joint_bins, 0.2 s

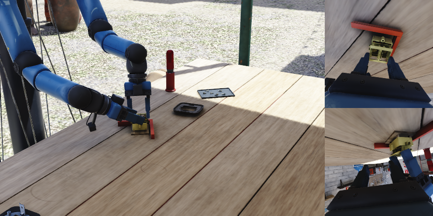R joints 14 24 65 59 -75 -82, 664 -166 97, 44 74 -51, -86 51 0, 56. L joints -27 38 56 7 -78 -27, 625 -97 68, 17 -22 -96, 81 59 1, 52. Torso joints 662. Base. Camera 1517 -1319 740, -50 77 -39, 84 54 -2

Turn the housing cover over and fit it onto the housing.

128 128 128 128 128 128 153 128 129 126 128 129 128 116 128 128 128 128
